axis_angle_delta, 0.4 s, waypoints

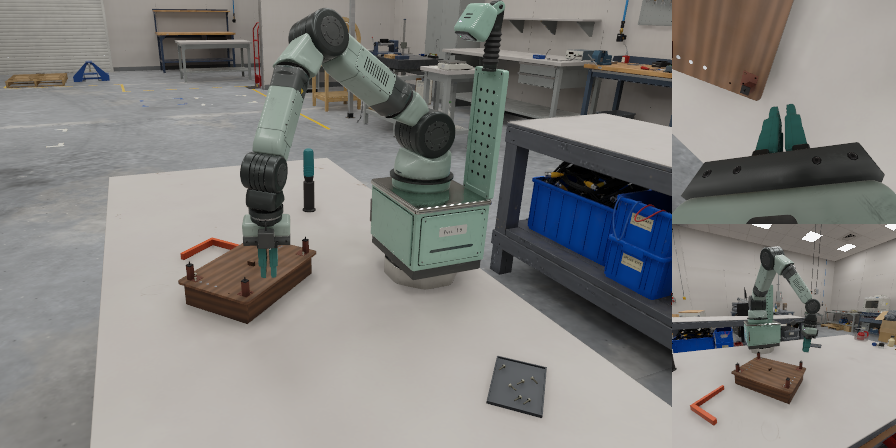R 449 130 146, -2 -10 -99, -96 28 -1, 10. Camera 673 1123 659, -33 -87 -37, -94 35 1

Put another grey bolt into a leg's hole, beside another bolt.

position: -6.6 8.3 0.3; rotation: -0.53 0.04 0.85 28.1; gripper: 2.8
